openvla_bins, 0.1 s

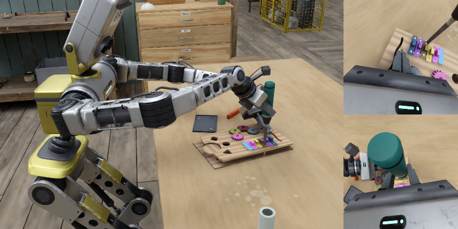R 322 -15 1197, 67 48 57, 43 38 -82, 33. L 359 59 1334, 42 84 -33, -86 26 -44, 2. Base. Camera 691, -4 -90 -43

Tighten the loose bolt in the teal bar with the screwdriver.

128 128 128 128 128 128 3 128 128 128 128 128 128 0 128 128 128
